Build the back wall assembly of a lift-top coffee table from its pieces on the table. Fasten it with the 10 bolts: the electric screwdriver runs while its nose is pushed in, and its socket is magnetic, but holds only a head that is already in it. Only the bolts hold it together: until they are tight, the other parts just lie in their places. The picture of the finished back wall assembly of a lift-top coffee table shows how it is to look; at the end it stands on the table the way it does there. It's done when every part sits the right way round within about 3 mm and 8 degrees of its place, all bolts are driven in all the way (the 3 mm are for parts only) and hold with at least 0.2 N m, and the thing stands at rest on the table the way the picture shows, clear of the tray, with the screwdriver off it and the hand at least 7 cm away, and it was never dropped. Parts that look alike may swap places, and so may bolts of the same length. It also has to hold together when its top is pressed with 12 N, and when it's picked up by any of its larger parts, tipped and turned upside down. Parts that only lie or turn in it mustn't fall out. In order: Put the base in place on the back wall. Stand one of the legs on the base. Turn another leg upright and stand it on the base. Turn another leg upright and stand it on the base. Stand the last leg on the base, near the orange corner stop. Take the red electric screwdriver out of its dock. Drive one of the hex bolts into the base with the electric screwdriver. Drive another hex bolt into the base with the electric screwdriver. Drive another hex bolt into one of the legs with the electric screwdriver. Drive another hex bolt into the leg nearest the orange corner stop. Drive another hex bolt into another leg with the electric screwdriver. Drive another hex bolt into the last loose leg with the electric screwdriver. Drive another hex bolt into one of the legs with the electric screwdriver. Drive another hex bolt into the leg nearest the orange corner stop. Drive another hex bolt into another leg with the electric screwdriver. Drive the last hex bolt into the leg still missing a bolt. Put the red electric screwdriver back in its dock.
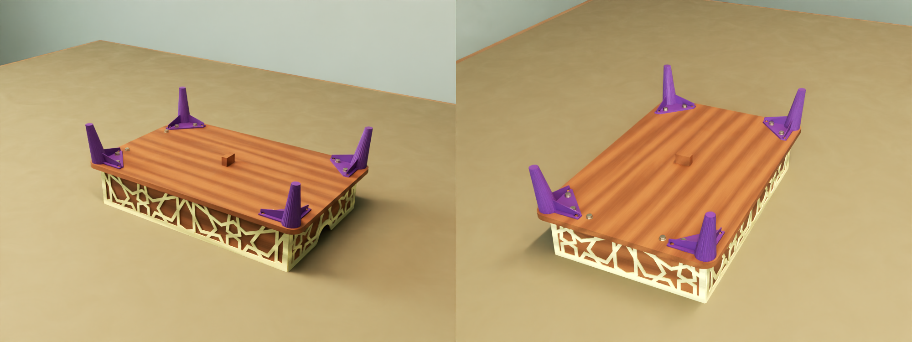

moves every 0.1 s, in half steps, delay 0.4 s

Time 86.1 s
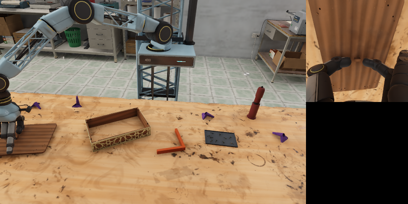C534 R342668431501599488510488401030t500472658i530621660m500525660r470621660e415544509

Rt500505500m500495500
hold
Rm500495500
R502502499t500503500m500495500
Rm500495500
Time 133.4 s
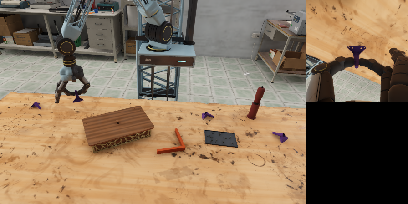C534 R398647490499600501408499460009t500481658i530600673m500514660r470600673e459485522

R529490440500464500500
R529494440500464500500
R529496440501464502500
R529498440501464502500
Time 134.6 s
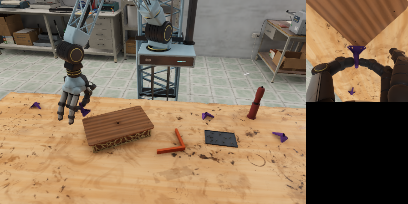C534 R415643454497600501460500408009t500481658i530600673m500514660r470600673e466487513

R500500500
hold
hold
hold
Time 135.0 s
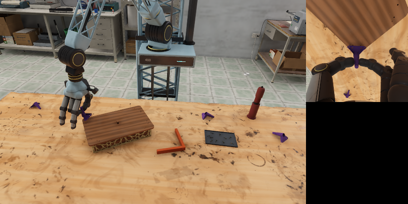C534 R416646451497600500463499407009t500481658i530600673m500514660r470600673e465489510

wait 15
R500502500
R500504500
R501510502497498499500
R499514503
R499516503497498499500
R499514498497498499500
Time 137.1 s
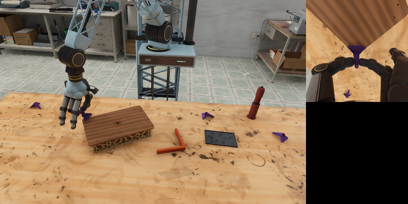C534 R416647451497600500463499407009t500481658i530600673m500514660r470600673e465489510

R500512500
R498508501
R500506500
R500506500
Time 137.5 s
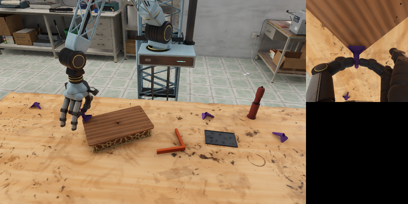C534 R416649451497600499464498407009t500481658i530600673m500514660r470600673e464490510

hold
R499504503
hold
hold
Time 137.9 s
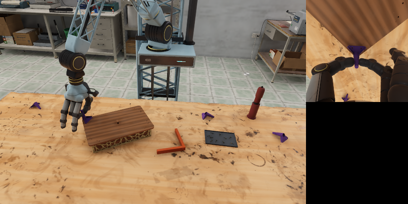C534 R416651451497600498465497406009t500481658i530600673m500514660r470600673e462491509

hold
hold
R500500500
hold
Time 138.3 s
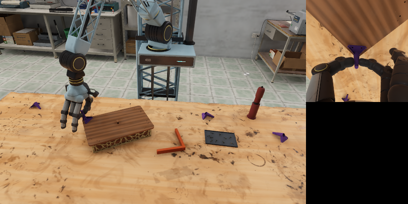C534 R416652452497600498465497407009t500481658i530600673m500514660r470600673e462492509

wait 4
Rt500502499m500497499
Rt500501500m500499500
Rt500499500m500501500
hold
Rt500498500m500501500
hold
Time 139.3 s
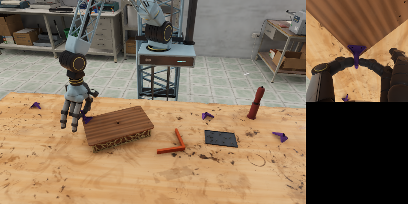C534 R416652452497600498465497406009t500481658i530600673m500514660r470600673e462492509

Rt500495500m500504500
Rt500493500i500510494m500508500r500510494
Rt500493500i500517490m500509500r500517490
Ri500518489m500507500r500518489
Ri500515490r500515490
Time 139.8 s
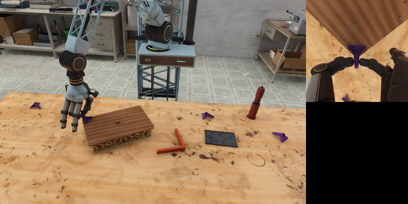C534 R416652452497600498465497406012t500480658i530600673m500515660r470600673e462492509

Ri500509493r500509493
Ri500505495r500505495
Ri500502498r500502498
R500498500t500499500i500504496m500502500r500504496
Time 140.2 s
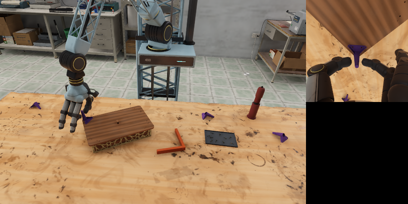C534 R416652452497600498465497406027t500473658i530615665m500524660r470615665e462492509

R502492499t500497500i500505496m500503500r500505496
R502486499
R500476500
R498472501i500501499r500501499
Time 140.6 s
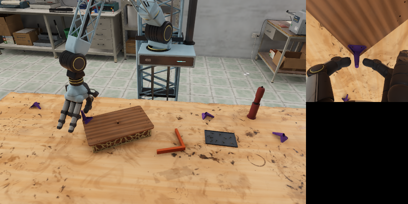C534 R416652452497600498465497406030t500472658i530620661m500525660r470620661e462492509

R500476500
R500484500
R500492500
hold
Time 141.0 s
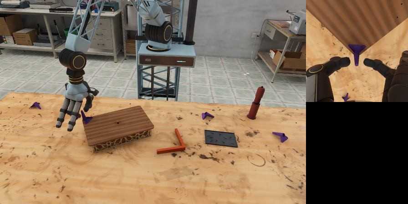C534 R416649452497600498465497406035t500470658i530625657m500528660r470625657e463490510

hold
hold
hold
hold
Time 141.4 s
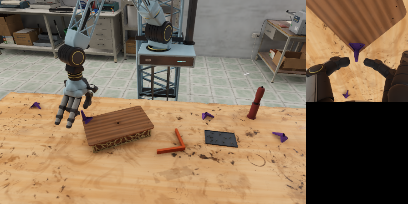C534 R416646452497600498465497406036t500469658i530625657m500528660r470625657e464488512

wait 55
R498496501t500504500m500496500
R496488502t500502500i500499501m500497499r500499501
R482482505498502501500t500504499i500495505m500495498r500495505
R463478511499504503500t500503499i500493506m500495498r500493506
R439478516501508506500i500491507r500491507
R419482522502510508500t500502499i500493506r500493506
R406490531501510511500t500500501i500506495m500502502r500506495
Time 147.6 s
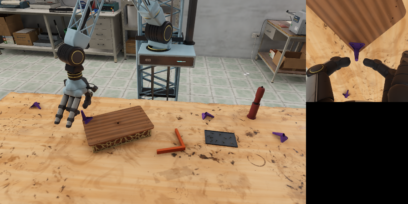C534 R416645452497600498465497406032t500471658i530625657m500526660r470625657e465488513

R397496540501510511500
R399502544501510511500i500507494r500507494
R400506546501510511500i500506494r500506494
R402510549501510511500i500504496m500501500r500504496
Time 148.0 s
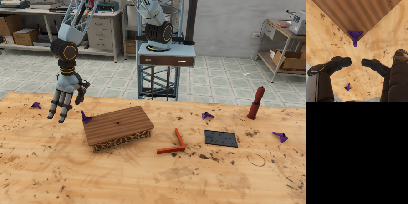C534 R405640455494600498460496408025t500473657i530613667m500522658r470613667e463487514

R404512555501510511500
R409518554500510509500
R410522556500510509500
R411528558500510509500
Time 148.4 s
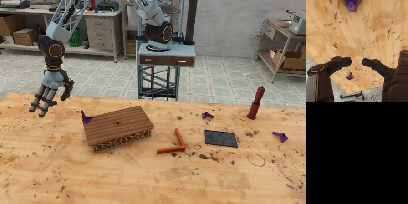C534 R384641463487599500454494411027t500473658i530621660m500524660r470621660e456490515

R414532561501510511500
R422540561501510511500
R428548560502508508500
R440552549501506506500
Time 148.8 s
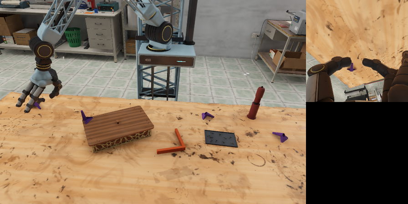C534 R364644475481598502448492415028t500473658i530624657m500524660r470624657e448495516

R458552536500504504500
R477544521
R489532510
R496520502499500503500
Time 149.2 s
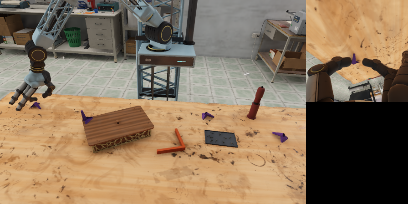C534 R347652487476597504443489418028t500473658i530624657m500524660r470624657e438502517

hold
hold
hold
hold
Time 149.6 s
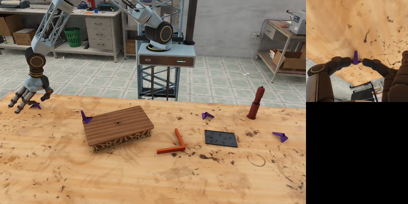C534 R341661492474597505442489419028t500473658i530624657m500524660r470624657e432509517

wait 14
Rt500501500m500499500
R498504501
R495510503
R491522505
R488532506
R491532505502500499500
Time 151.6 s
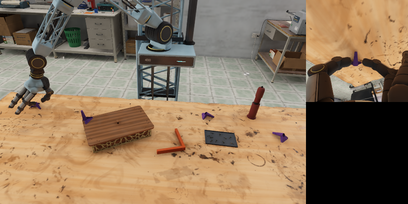C534 R341662492474596504442488420028t500473658i530624657m500524660r470624657e432509516

R496524502
R502518499
R502520499
R500518500
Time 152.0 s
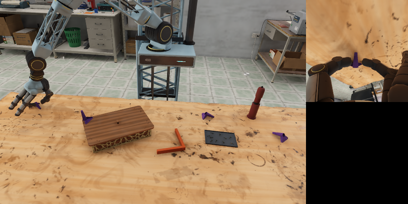C534 R339666493474596504442488420026t500474658i530624657m500524660r470624657e429513516

R500512500
R500506500
R500506500t500501500m500498500
Rt500504501m500495500
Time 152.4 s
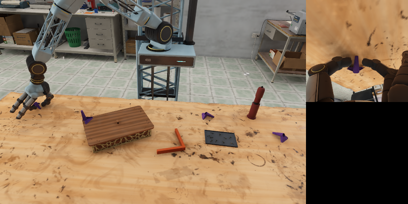C534 R339671493474596505442489419026t500474658i530624657m500524660r470624657e427516514

Rm500495500
Rm500495500
Rt500503501m500495500
Rt500503501m500495500
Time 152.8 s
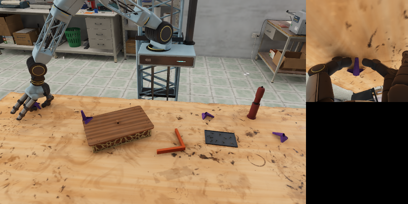C534 R339672493474596505442489419026t500474657i530624657m500523660r470624657e427517514

Rm500495500
Rt500503501m500495500
Rt500504500m500495500
Rt500504500m500495500
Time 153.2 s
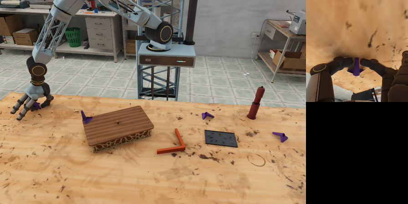C534 R339672493474596505442489419016t500478657i530624657m500517660r470624657e427517514

Rt500499500m500498499
Rt500502498i500497503m500495496r500497503
Rt500504497i500494505m500491494r500494505
Rt500506497i500493506m500489494r500493506
